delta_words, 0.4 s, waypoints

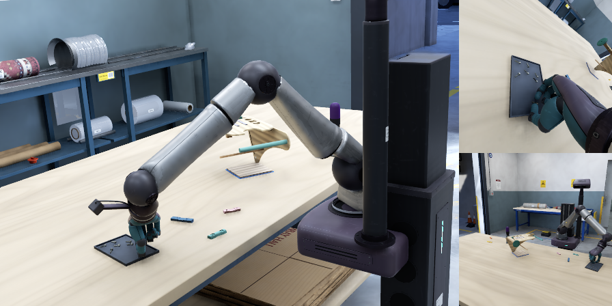R -254 621 1284, 1 100 0, -23 0 97, 3, tips 18 34 107, 18 60 108, 6 43 74, -10 40 66, -21 39 60. Base. Camera 622, -2 28 96, 100 6 0

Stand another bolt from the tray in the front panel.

R down 3 near 1 close 1t500500500i500500500m500500500l500500500 B500500500
